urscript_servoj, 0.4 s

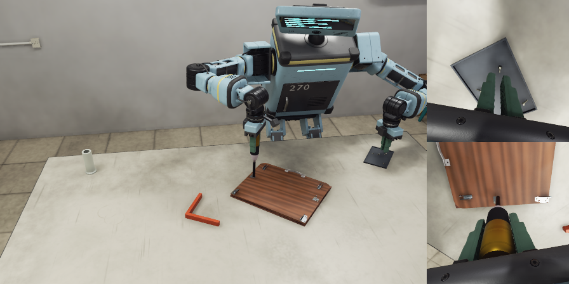R joints 128 60 -97 106 95 -90 -14, 492 -326 168, 0 0 -100, 86 -51 -1, 35. L joints 65 58 -49 130 -114 100 163, 376 275 37, 0 0 -100, 97 23 0, 10. Torso joints 379. Base. Camera 1791 -573 995, -85 6 -52, 8 100 -3
servoj([2.2385, 1.0518, -1.6967, 1.8565, 1.6565, -1.5643, -0.2394]) # right
rq_move(175) # right
servoj([1.1323, 1.0190, -0.8491, 2.2675, -1.9979, 1.7432, 2.8447]) # left
rq_move(232) # left
set_torso([0.379])
set_base([0.000, 0.000, 0.0000])

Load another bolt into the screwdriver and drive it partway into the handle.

servoj([2.2269, 1.0527, -1.7004, 1.8568, 1.6489, -1.5505, -0.2406]) # right
rq_move(198) # right
servoj([1.1150, 1.0115, -0.8814, 2.2489, -2.0452, 1.7139, 2.7431]) # left
